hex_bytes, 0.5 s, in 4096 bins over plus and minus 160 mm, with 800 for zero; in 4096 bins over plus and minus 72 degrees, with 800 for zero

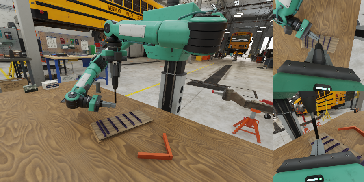R -114 300 609, 98 17 14, 14 1 -99, 2. L -104 131 611, 0 100 0, 83 0 56, 30. Base. Camera 1155, 1 33 94, 100 -4 0

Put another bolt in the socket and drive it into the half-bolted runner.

800800800800800800FFF81681E8077FC7FF6CBD1F800800800
